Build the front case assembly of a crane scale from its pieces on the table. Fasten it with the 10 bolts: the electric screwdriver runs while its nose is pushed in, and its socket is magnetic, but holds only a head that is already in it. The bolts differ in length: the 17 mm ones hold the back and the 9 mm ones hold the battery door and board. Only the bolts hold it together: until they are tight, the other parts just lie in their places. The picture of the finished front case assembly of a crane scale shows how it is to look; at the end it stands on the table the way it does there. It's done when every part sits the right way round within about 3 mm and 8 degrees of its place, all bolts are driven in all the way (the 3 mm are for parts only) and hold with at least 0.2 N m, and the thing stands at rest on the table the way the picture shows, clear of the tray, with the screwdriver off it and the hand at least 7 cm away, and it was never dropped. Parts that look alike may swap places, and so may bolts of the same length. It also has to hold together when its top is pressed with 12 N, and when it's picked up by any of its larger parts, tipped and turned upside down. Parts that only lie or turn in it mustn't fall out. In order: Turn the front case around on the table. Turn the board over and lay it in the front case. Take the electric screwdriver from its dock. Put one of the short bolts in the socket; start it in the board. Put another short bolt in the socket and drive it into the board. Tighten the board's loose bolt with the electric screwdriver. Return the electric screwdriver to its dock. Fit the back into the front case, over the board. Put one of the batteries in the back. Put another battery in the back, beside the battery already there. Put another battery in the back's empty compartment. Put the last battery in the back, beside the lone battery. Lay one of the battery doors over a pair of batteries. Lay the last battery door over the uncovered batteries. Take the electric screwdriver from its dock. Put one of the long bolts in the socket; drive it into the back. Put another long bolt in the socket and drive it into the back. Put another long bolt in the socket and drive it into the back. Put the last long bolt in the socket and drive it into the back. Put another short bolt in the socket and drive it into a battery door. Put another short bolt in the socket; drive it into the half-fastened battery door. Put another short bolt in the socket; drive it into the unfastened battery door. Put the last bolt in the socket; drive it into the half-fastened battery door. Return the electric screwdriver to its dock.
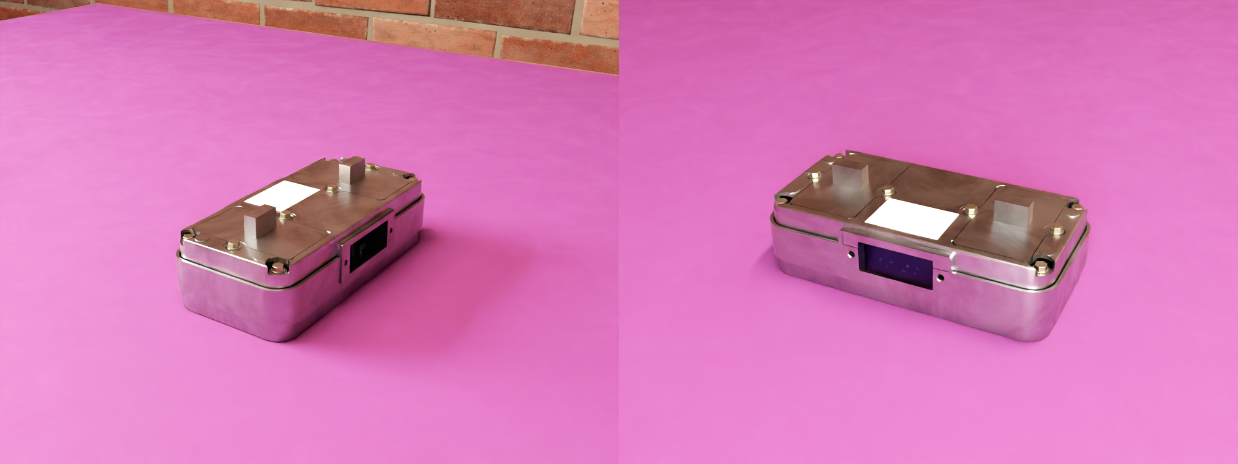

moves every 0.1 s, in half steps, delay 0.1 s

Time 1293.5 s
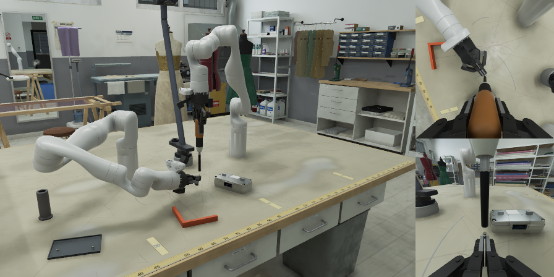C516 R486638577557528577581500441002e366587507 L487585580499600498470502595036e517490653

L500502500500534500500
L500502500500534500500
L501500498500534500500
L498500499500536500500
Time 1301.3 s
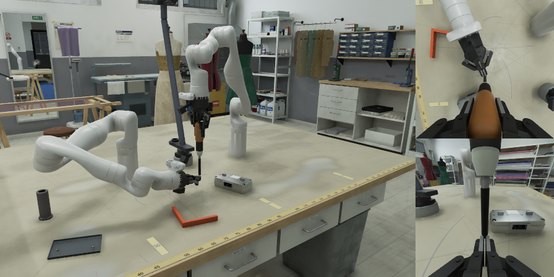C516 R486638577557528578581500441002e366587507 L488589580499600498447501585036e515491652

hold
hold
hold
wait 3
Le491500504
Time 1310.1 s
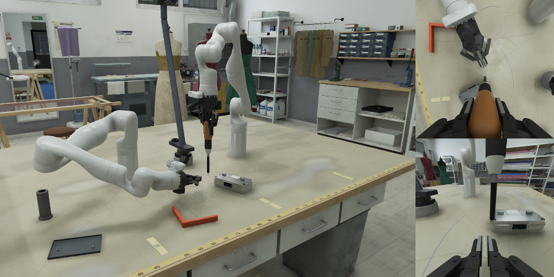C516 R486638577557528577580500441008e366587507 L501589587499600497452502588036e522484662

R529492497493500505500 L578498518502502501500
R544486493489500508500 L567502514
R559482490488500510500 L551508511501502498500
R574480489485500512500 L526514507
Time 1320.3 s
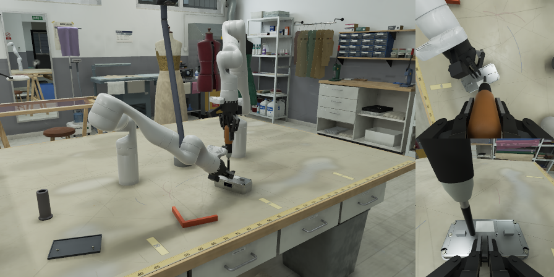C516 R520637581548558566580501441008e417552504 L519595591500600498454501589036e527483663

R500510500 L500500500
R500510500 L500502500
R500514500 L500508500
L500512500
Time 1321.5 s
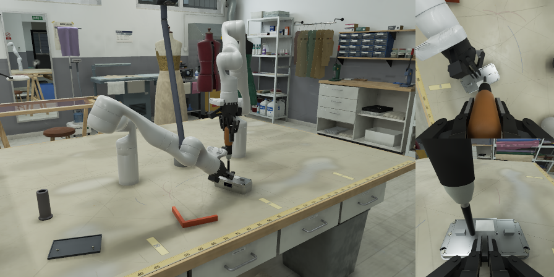C516 R520638581548557566581501441008e416554503 L519597590500600499454501589036e527484662

L501514503
hold
hold
hold
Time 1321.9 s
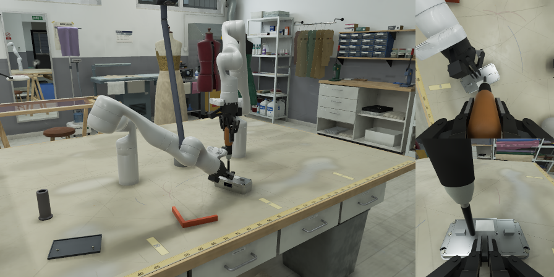C516 R520638581548557566581501441008e416554503 L519597591500600499454501589036e527483662

L500512500
hold
hold
L500512500
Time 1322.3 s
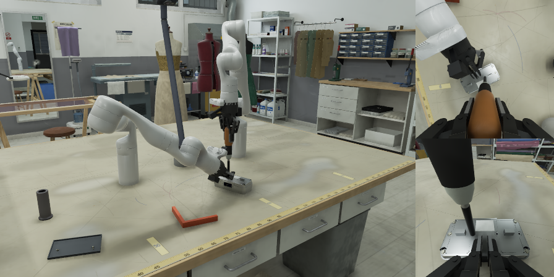C516 R520638581548557566581501441008e416554503 L519597591500600499454501589036e527483662

hold
L500512500
hold
hold
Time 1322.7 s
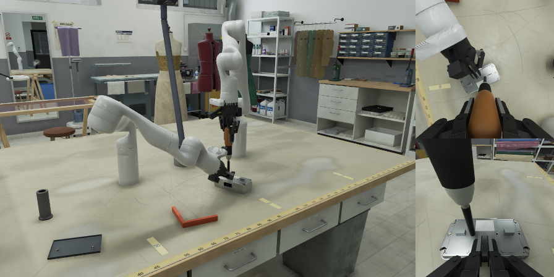C516 R520638581548557566581501441008e416554503 L519597591500600499454501589036e527484662

hold
hold
hold
L500512500
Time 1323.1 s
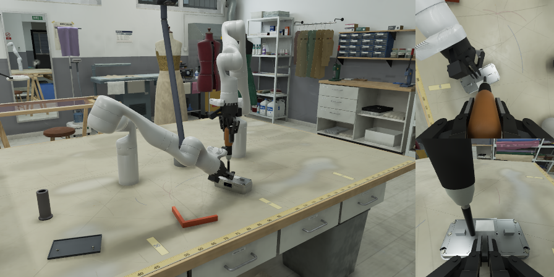C516 R520638581548557566581501441008e416554503 L519597591500600499454501589036e527484662

hold
hold
hold
L499512502
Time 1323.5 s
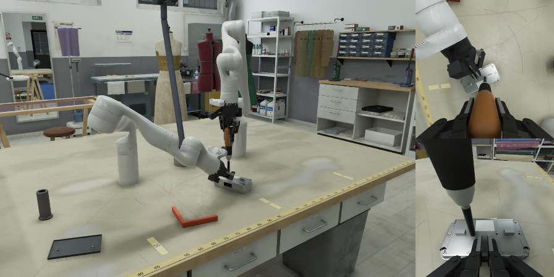C516 R520638581548557566581501441008e416554503 L519597591500600499453501588036e527484662

L499514502
hold
hold
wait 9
Re491538491
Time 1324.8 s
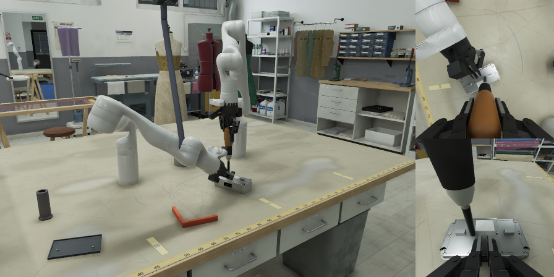C516 R520638581548557566581501441008e417554503 L519597591500600499454501589036e527484662

hold
hold
hold
hold
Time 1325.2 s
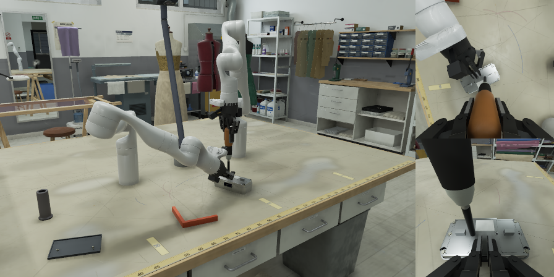C516 R520638581548557566581501441008e415558502 L519597591500600499454501589036e527484662

hold
hold
hold
hold
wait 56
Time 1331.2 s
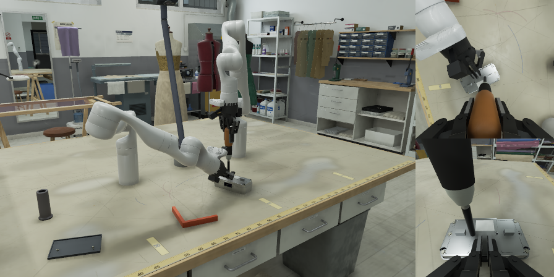C516 R520638581548557566581501441008e415558502 L519597591500600499454501589036e527484662

hold
hold
hold
hold
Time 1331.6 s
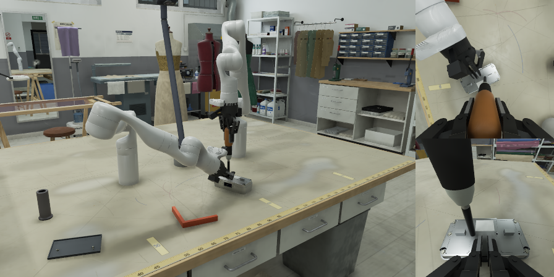C516 R520638581548557566581501441008e415558502 L519597591500600499454501589036e527484662

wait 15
L500506500
L500496500
L500486500
L500478500
L500458500
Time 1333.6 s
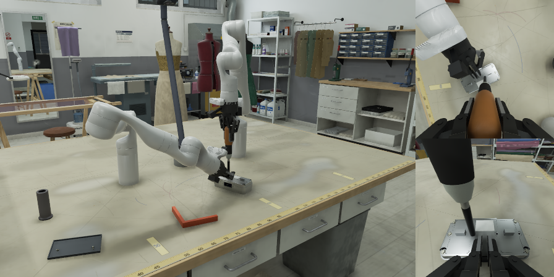C516 R520638581548557566581501441008e415558502 L519595591500600498454501589036e527483663

L499444497
R500506500 L500450500
R500494500 L500460500
R493486492 L500476500
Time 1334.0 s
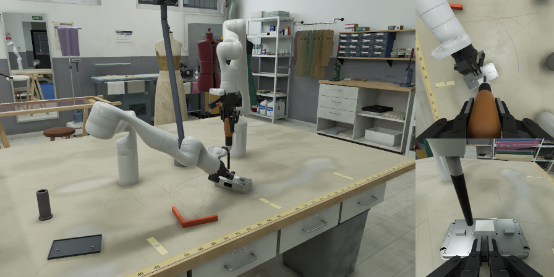C516 R520637581548558566580501441008e415557502 L519585591500600498454501589036e528482666

R486478484 L500488500
R475470467
R463462454500502500500 L500498500
R451462438500506500500
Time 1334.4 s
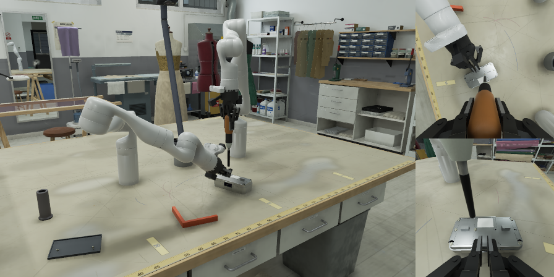C516 R514631575549558565580501440008e405553503 L519584591500600498454501589036e529482666

R436470436500512500500
R427484433500520500500
R423498435502526501500
R420504436502528501500
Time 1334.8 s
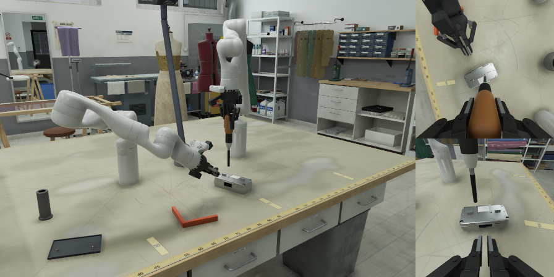C516 R501627562555558559573501431008e388550506 L519584591500600498454501589036e529482666

R418508437500530500500
R419508435500530500500
R420508436500530500500
R421508434500530500500
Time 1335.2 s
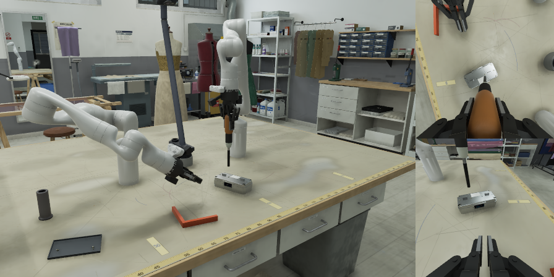C516 R481629547569558544553501415008e355548518 L519584591500600498454501589036e529482666

R419508435500530500500
R417508434500530500500
R418508437500530500500
R419508435500530500500
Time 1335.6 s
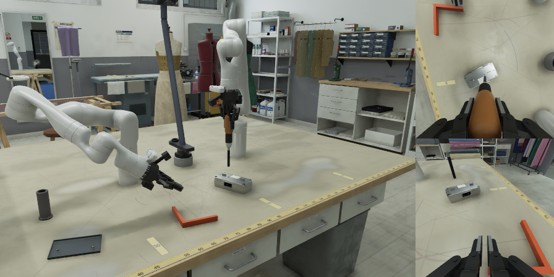C516 R463630533577558527532501405008e334549534 L519584591500600498454501589036e529482666

R420506436500530500500
R419506435500530500500
R419508435501530503500
R420508434500530504500
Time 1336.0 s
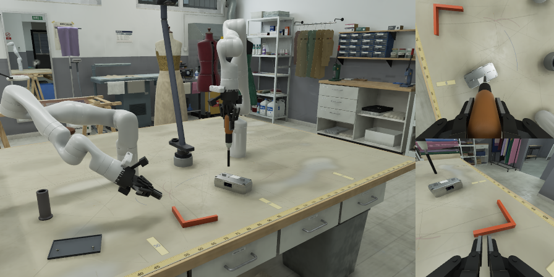C516 R445632519581558509510501401008e321550550 L519584591500600498454501589036e529482666

R420506434501530507500
R417508434501532512500
R417508434501532516500
R418508437502530519500
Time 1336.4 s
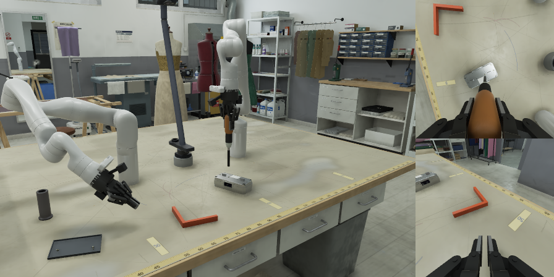C516 R430633507577563493490502401008e317546559 L519584591500600498454501589036e529482666

R416506436504530522500
R416510436509530530500
R417510434511530535500
R418510437516530542500
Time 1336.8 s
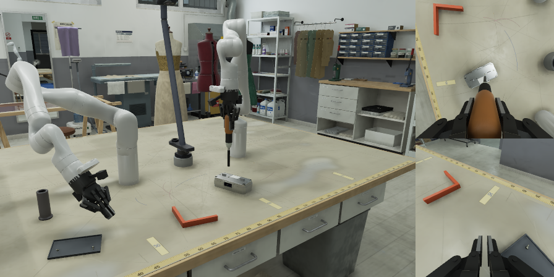C516 R409635492558579480465502406008e328525561 L519584591500600498454501589036e529482666

R415510438521530547500
R419508440526528550500
R418506442530530551500
R425504445531526550500
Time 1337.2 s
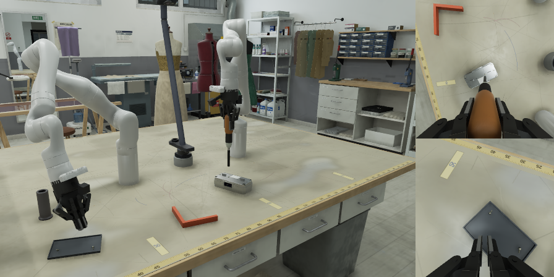C516 R391637480524596488444504417008e356508547 L519584591500600498454502589036e529482666

R431508451529524544500
R449514464524518533500
R470520480516510522500
R484518492510506512500
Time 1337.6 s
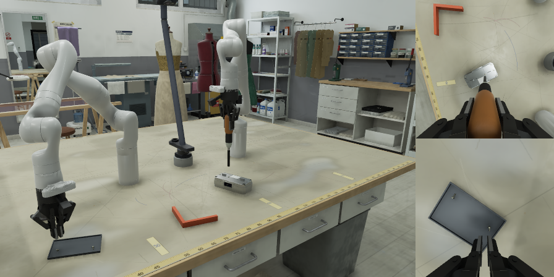C516 R379638472500600503433502426008e372511533 L519584591500600498454502589036e529482666

hold
R500502500501500503500
R502502501
hold
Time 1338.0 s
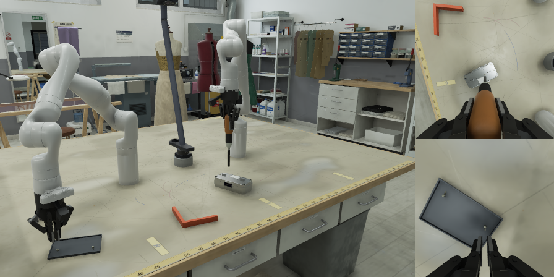C516 R379640471498600505432502427008e374513531 L519584591500600498454501589036e529482666

hold
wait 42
R500500500500500500505
R504504497498498499500
R511514492496498498500
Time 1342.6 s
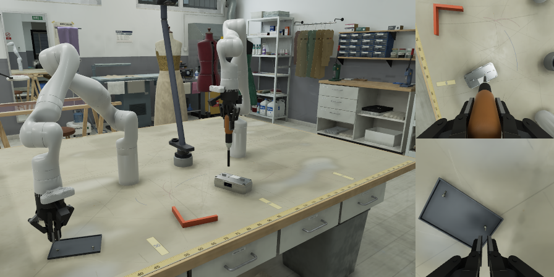C516 R379640471498600504432502426014e374513531 L519584591500600498454501589036e529482666

R515520488497498496500
R516522486497498496500
R509520487
R505520496499500497500
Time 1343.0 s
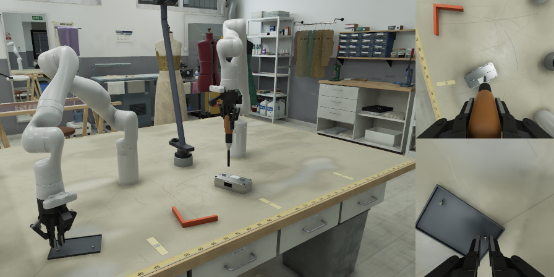C516 R382644468500600502433502426013e374516528 L519584591500600498454501589036e529482666

R500516500
R498510499
R500508500
R500504500
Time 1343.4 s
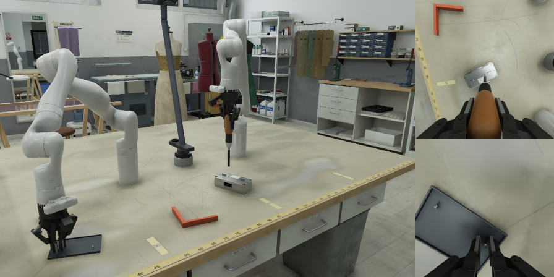C516 R382647468501600502433502426013e373517527 L519584591500600498454501589036e529482666

hold
hold
hold
R500500500e515496497
hold
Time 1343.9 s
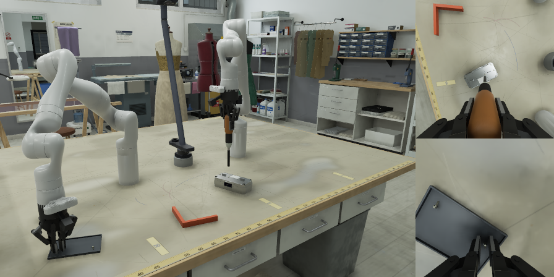C516 R382647468501600502433502426013e374517527 L519584591500600498454501589036e529482666

hold
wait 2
R500500500500500500494
hold
hold
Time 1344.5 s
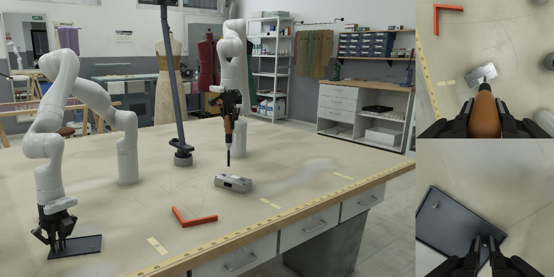C516 R382647468501600502433502426007e375516527 L519584591500600498454501589036e529482666

R500500500500500500497
hold
hold
hold
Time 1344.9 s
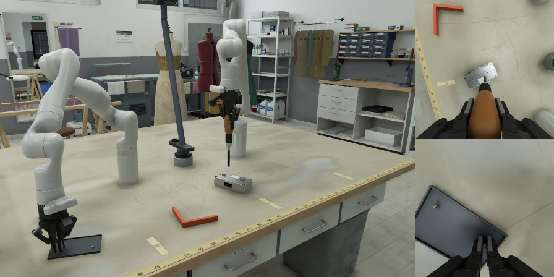C516 R382647468501600502433502426006e375516527 L519584591500600498454501589036e529482666

R500498500
R500494500
R500492500
R501490498
R507494499
R513496500
